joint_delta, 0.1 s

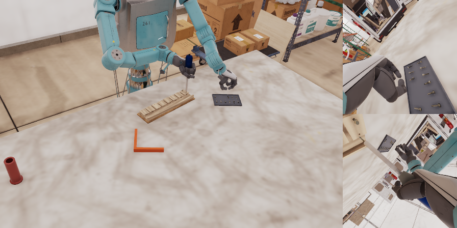R joints 61 21 -98 111 -39 -77 6, 516 -11 177, 94 -33 -4, 33 94 -2, 0, tips 37 64 103, 19 34 73, 6 33 72. L joints 52 7 -43 66 -3 -109 104, 569 206 43, 0 -1 -100, -21 -98 1, 0, tips 18 -36 106, 19 -58 108, 6 -44 74. Torso joints 291. Base. Camera 1548 -922 1060, -61 47 -64, 57 82 6

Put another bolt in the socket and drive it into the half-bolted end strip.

R499501501501502500500500t498502499i503513482m501511484 L500500500501500500500500t500500500i500500500m500500500
